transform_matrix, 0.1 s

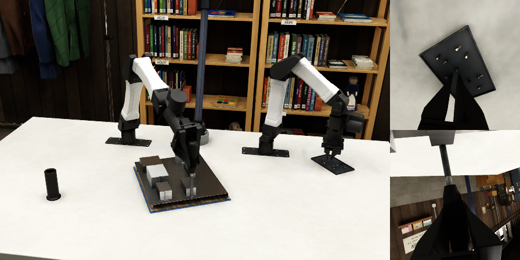R 502 49 159, 71 56 -43, -62 79 0, 33. L 123 552 30, 3 -1 -100, 13 99 -1, 10. Camera 1689 208 791, -91 -12 -40, -14 99 2
right matrix: -0.344 -0.618 0.708 0.502 -0.266 0.787 0.557 0.049 -0.901 0.003 -0.435 0.159; gripper: 0.033
left matrix: -0.991 0.128 0.030 0.123 0.128 0.992 -0.013 0.552 -0.031 -0.009 -0.999 0.030; gripper: 0.010

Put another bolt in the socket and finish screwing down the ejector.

right matrix: -0.343 -0.618 0.708 0.502 -0.266 0.786 0.557 0.049 -0.901 0.003 -0.434 0.159; gripper: 0.023
left matrix: -0.992 0.126 0.024 0.123 0.125 0.992 -0.008 0.553 -0.025 -0.005 -1.000 0.029
